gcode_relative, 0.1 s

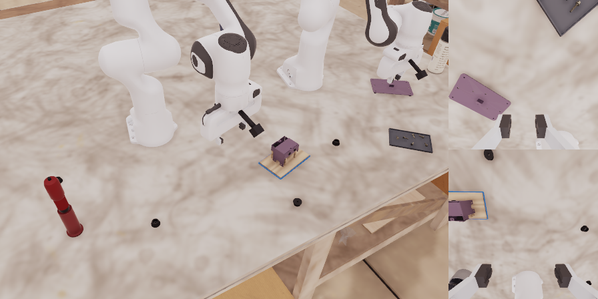R 425 -236 1001, 0 0 -100, 26 -97 0, 79. L 362 523 903, 0 0 -100, 5 -100 0, 30. Camera 1107 -635 1705, -63 34 -70, 48 88 0

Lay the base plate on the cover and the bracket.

T2 G91 G1 X-6.1 Y9.3 Z-4.8 A-0.1 B0.0 C4.0 S29.8
